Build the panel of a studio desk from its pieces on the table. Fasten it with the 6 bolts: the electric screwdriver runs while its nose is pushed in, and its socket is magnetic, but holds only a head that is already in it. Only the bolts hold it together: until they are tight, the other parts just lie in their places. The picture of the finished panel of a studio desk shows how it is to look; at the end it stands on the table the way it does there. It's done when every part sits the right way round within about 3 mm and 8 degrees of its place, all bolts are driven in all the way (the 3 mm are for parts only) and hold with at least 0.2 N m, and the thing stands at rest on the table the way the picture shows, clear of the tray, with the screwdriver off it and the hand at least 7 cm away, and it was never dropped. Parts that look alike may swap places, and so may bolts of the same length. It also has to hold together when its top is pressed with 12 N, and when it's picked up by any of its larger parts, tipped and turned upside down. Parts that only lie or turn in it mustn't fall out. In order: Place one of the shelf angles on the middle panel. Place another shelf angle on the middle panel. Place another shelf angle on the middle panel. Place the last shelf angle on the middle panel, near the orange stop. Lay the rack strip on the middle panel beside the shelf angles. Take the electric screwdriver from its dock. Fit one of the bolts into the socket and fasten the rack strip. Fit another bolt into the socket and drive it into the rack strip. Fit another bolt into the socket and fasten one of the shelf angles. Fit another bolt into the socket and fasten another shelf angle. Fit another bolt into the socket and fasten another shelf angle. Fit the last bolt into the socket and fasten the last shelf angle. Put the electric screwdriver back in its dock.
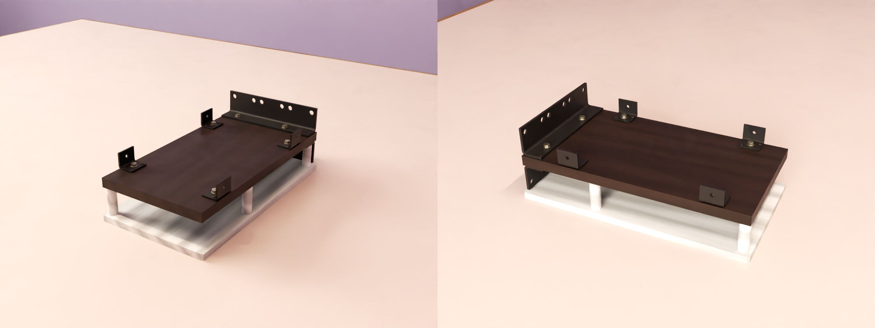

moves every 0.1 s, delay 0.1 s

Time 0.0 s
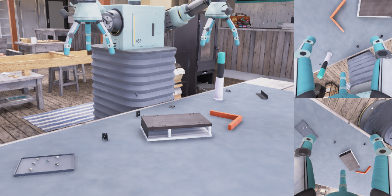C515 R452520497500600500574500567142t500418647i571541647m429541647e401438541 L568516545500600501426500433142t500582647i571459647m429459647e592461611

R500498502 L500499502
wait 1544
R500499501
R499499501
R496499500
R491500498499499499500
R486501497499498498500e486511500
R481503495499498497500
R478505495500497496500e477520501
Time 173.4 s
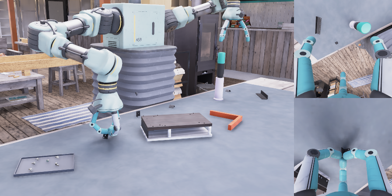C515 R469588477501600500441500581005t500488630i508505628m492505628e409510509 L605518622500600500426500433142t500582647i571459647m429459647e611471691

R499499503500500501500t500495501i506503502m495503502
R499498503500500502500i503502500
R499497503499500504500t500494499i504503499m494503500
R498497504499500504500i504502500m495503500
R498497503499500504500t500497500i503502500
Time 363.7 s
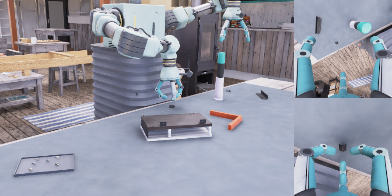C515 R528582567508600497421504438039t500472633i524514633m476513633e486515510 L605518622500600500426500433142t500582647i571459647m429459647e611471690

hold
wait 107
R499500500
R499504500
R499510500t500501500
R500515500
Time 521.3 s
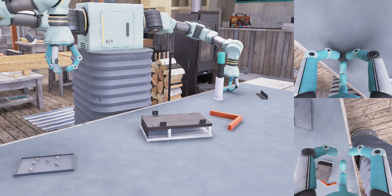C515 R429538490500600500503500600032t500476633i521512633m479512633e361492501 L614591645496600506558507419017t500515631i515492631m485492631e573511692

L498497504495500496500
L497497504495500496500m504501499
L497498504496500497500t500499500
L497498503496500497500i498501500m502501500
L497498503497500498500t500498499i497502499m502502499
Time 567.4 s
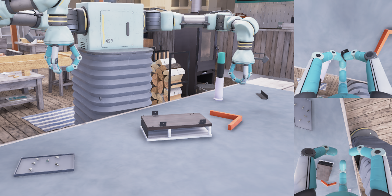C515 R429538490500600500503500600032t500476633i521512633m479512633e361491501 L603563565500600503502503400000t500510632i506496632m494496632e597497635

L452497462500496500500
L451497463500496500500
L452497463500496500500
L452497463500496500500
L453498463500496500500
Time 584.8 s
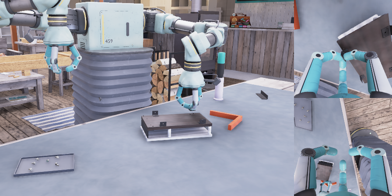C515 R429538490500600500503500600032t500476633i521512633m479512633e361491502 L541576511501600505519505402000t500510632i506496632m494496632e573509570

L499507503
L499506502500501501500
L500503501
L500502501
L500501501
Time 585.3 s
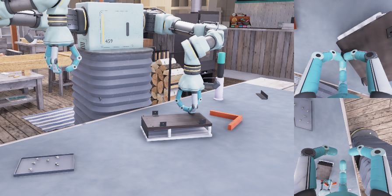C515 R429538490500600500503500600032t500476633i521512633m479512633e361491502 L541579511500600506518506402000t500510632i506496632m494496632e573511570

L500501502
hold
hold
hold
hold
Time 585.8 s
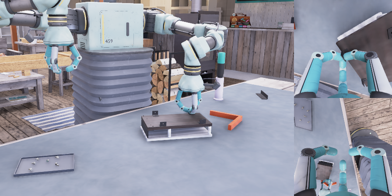C515 R429538490500600500503500600032t500476633i521512633m479512633e361491502 L541579511500600506518506402000t500510632i506496632m494496632e573512571

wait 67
L500499501
hold
hold
hold
hold
hold
hold
hold
hold
hold
hold
hold
hold
hold
hold
hold
hold
hold
hold
hold
hold
hold
hold
hold
hold
hold
hold
hold
hold
hold
hold
hold
hold
hold
hold
hold
hold
hold
hold
hold
hold
hold
hold
hold
hold
hold
hold
hold
hold
hold
hold
hold
hold
hold
hold
hold
hold
hold
hold
hold
Li492505494m507505495
Lt500498499i496502498m503502498
L500498502t500501500i501500500m499500500
Lt500502500i502499500m499499500
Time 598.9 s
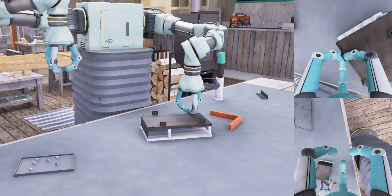C515 R429538490500600500503500600032t500476633i521512633m479512633e361491502 L541579511500600506518506402000t500510632i506496632m494496632e573512571

Lt500503500i503499500m498499500
hold
Li501499500
Lt500501500i504497500m496498500
Lt500501500m496498500
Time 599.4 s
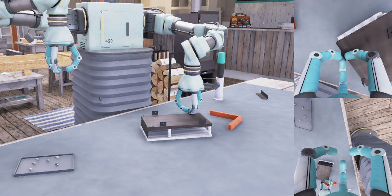C515 R429538490500600500503500600032t500476633i521512633m479512633e361491502 L541579512500600506518506402006t500513632i509495633m492495632e573511571

hold
Lt500501500i502499500m497499500
L500498501t500505500i505498500m495497500
L500497501t500502500i502500500m498499500
L500496501t500509500i508496500m492496500
L500496501
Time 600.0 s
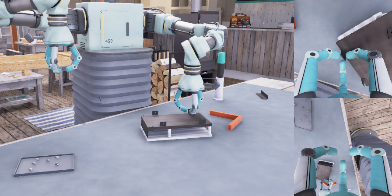C515 R429538490500600500503500600032t500476633i521512633m479512633e361491502 L541579512500600506518506402018t500517632i515492633m486492632e573511571

L500495501
L500494502
L500492502
L500491501
L500493501
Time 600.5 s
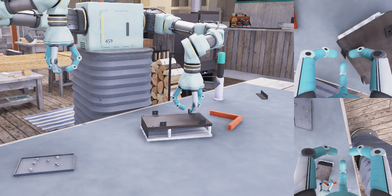C515 R429538490500600500503500600032t500476633i521512633m479512633e361491502 L541577512500600506518506402032t500524632i521488633m479489632e573510571

L500495501
hold
hold
hold
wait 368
R500498501 L500493502
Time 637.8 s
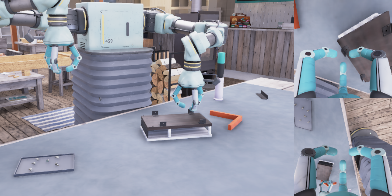C515 R429538490500600500503500600032t500476633i521512633m479512633e361491502 L541575511500600506518506402032t500525632i521488633m479488632e573509570

R500498499 L501486503
R500498498 L507474509
R501499497 L514466517500499500500
R502499496 L526467527500495500500
R502499494 L536475535500491500500
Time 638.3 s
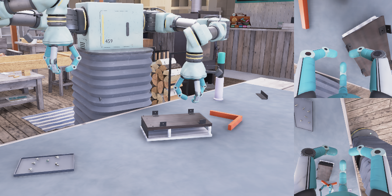C515 R429538489500600500503500600032t500476633i521512633m479512633e361491501 L543566515500600505519505402032t500525632i521488633m479489632e576504573

R502498491 L543486540499487499500
R501498489 L545493541499484499500
R501498487 L546498541500483499500
R500499485 L547499540500483500500
R501499482 L547499539500483499500
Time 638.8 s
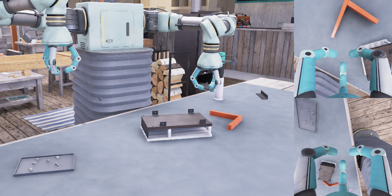C515 R429538484500600500503500600032t500476633i521512633m479512633e362491501 L563562532500600504540504408032t500525632i521488633m479489632e589500592

R502499481 L548499539500483499500
R502499481 L548499540500483499500
R502499481 L548500541500483500500
R501498481 L547500541499482499500
R501498481 L546499541499482499500
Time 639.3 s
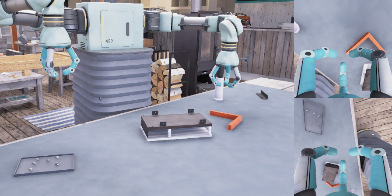C515 R430538475500600501503499600032t500476633i521512633m479512633e365491499 L584562549499600504562503422032t500525632i521488633m479489632e596500615

R502498481 L546499540499483499500
R502498481 L546499540500483500500m500499500
R502499481 L545499540500483500500
R501499481 L544498541500483499500t500503500i503498500m497498500
R501499481 L542497545499483499500
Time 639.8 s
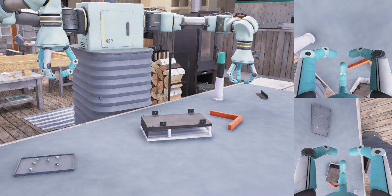C515 R431538466500600500503500600032t500476633i521512633m479512633e368490497 L605562567499600503581502442033t500525632i521488633m479488632e597500634

R501498481 L540497548499483499500
R501498480 L536498552499483499500t500507502i506496502m494496502
R501498480 L532498553500483499500t500503500i502499500m497498500
R501499480 L527498555500483500500t500506504i509495507m491495508
R501499480 L523498555500483500500t500504505i503498502m497498502
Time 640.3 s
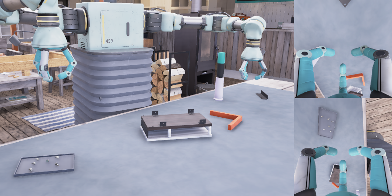C515 R432538457500600501503499600032t500476633i521512633m479512633e373489495 L622562589500600501594501465046t500531633i526485634m473484633e595500652

R501499481 L521501555499484500500t500508509i510494511m491495511
R500499482 L520504552500485499500t500508507i503499502m498499502
R500499484 L518508544500488499500t500509508i508495508m492495508
R500499485 L515512533500492500500t500503502i500500499m499500500
R500499487 L512517523500495500500t500506503i507496505m493496505
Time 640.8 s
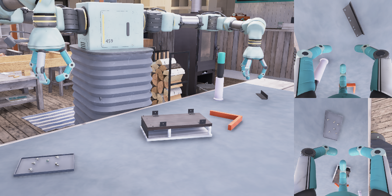C515 R433538448500600500503500600032t500476633i521512633m479512633e378488493 L632564612500600501599501487069t500543645i537479644m464479644e590499667

R499499489 L510520517t500506501i506496502m494497502
R499499492 L509523513t500507502
R499499494 L508524511m497498501
L506522508
R500499498 L504517506
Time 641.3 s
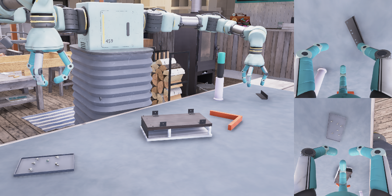C515 R433538444500600500503500600032t500476633i521512633m479512633e381488491 L637574618499600501600501490084t500550647i543475646m457475646e590500669

L502510503
hold
hold
hold
hold
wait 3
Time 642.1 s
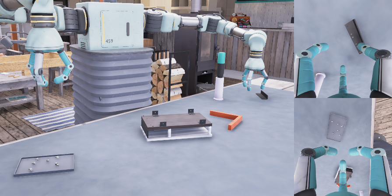C515 R433538443500600500503500600032t500476633i521512633m479512633e382488491 L638578620499600501600501490084t500550647i543475646m456475647e590501668

L499498501
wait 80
L499500500
L500502501
L500504501
L500505501
L499505500
L499505501
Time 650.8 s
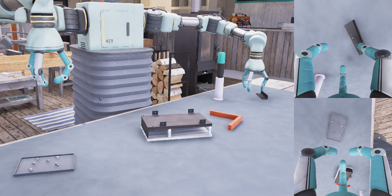C515 R433538443500600500503500600032t500476633i521512633m479512633e382488491 L638580620500600501600501490084t500550647i543475646m456475647e590501667

L499505501
L499505501
L500506500
L500508500
L500509500
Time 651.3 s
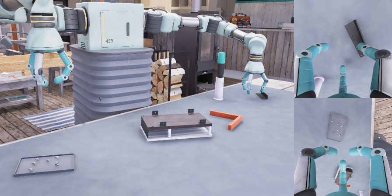C515 R433538443500600500503500600032t500476633i521512633m479512633e382488491 L638583620499600501600501490084t500550647i543475646m456475647e590502667

L499509500
L501506500
L503502501
L506499501
L507498500
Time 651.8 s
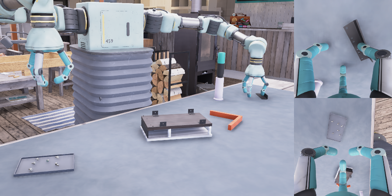C515 R433538443500600500503500600032t500476633i521512633m479512633e382488491 L639587620499600501600501490084t500550647i543475646m456475647e591503665

L507498500
L507499500
L507500500
L507500500
L507501500
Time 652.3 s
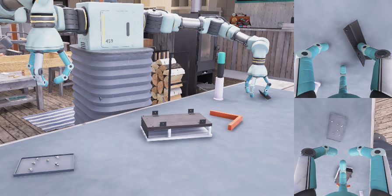C515 R433538443500600500503500600032t500476633i521512633m479512633e382488491 L643587620499600500600501490084t500550647i543475646m456475647e592504662

L506500500
L504495500
L501489500
L499483500
L499480500t500496500i496502501m503502500
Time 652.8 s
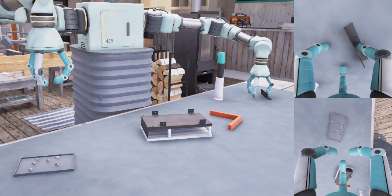C515 R433538443500600500503500600032t500476633i521512633m479512633e382488491 L645586619499600501600501490084t500550647i543475646m456475647e593504660

L504484500i496503501m504503500
L509491500t500492496i493505496m507504496
L514499499t500489491i490506489m510506490
L516503498t500488488i489506486m511506488
L515504498t500488489i490506490m511506489
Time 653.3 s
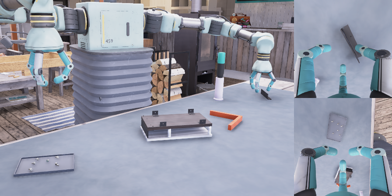C515 R433538443500600500503500600032t500476633i521512633m479512633e382488491 L648581619499600500600501490066t500541643i535480642m464480643e593503659

L512503498t500493497i499500501m501501501
L507501499t500498501i497502502m503502501
Lt500497500i494504499m506504499
Lt500496498i491505495m509505495
Lt500496497i493504495m507504495
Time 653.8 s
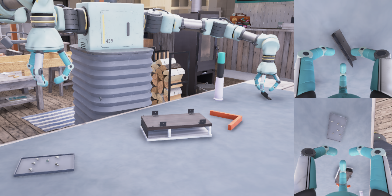C515 R433538443500600500503500600032t500476633i521512633m479512633e382488491 L653583618499600500600501490044t500530636i526485636m474485636e595506653

Lt500500498i502499499m499499498
L499498501
hold
hold
hold
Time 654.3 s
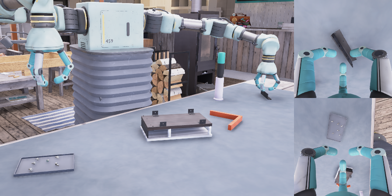C515 R433538443500600500503500600032t500476633i521512633m479512633e382488491 L654583618499600501600501490039t500528632i524487632m477487632e595506653

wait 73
L499499500
L499503500
L499507501
L498511501
L498512502
L499511501
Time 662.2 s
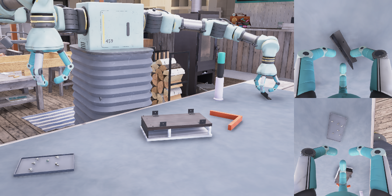C515 R433538443500600500503500600032t500476633i521512633m479512633e382488491 L654585619499600501600501490040t500528632i524486633m476486632e595507652

L500508501
L500504501
hold
hold
Lt500498500i499501500m501501500
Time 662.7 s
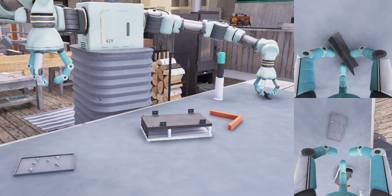C515 R433538443500600500503500600032t500476633i521512633m479512633e382488491 L654589619499600501600501490040t500528632i524486633m476486632e595508651

Lt500494500i496502500m504502500
hold
Li496502500m504502500
Lt500497500i496502500m504502500
Li496502500m504502500
Lt500497500i496502500m504502500
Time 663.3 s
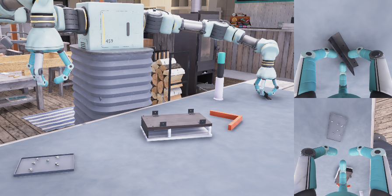C515 R433538443500600500503500600032t500476633i521512633m479512633e382488491 L654589619499600501600501490028t500522632i520489633m481489632e595508651

Lt500497500i496503500m504502500
Lt500496500i496503500m504503500
Lt500496500i496503500m504503500
Lt500496500i495502500m504503500
Lt500496500i495502500m504502500
